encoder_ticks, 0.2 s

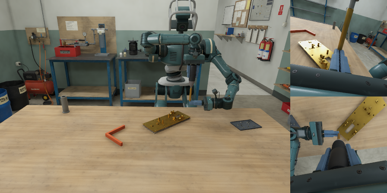R joints 110 10 -96 75 -71 93 -118, 488 1 1050, 0 0 -100, 5 -100 0, 37. L joints 50 27 -63 63 -35 70 -100, 489 10 876, -21 -98 -7, -98 21 0, 2. Torso joints 358. Base. Camera 1585 -283 1347, -93 1 -37, 0 100 0
3298,2157,957,2897,1246,3107,702,37,2612,2351,1333,2770,1650,2849,912,2,358,0,0,2048

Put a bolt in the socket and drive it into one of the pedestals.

3298,2157,958,2895,1248,3109,701,27,2611,2351,1333,2771,1651,2848,912,0,358,0,0,2048
